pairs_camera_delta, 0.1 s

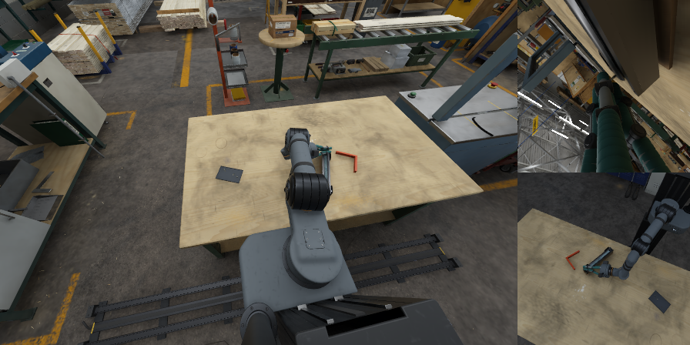R 435 -140 1072, 91 -9 41, -25 67 70, 10. Base. Camera 886, 0 -56 -83

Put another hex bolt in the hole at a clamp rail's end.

position x=+0 y=+0 z=+1 grip=-1 | base forward=+0 left=+0 turn_left=+0.0
